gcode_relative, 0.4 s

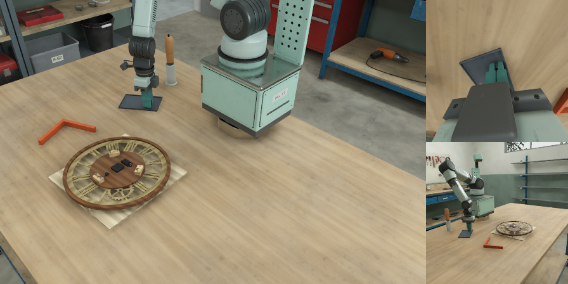R 181 -319 21, 0 0 -100, 87 49 0, 6. Camera 889 698 791, -57 -54 -62, -70 71 2

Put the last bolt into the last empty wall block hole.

G91 G1 X-2.6 Y0.0 Z8.7 A0.0 B0.0 C-12.7 S3.4
